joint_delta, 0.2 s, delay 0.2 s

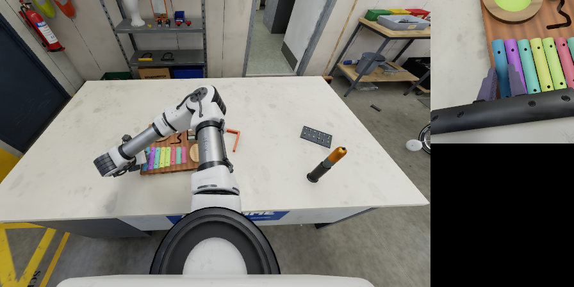R joints 1 95 -115 114 -129 87 111, 644 324 40, 62 -6 -78, 13 -98 18, 21. Torso joints 629. Base. Head 0 52. Camera 245 0 653, 62 0 -79, 0 -100 0

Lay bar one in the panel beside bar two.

R499499501498502503503515 E500500
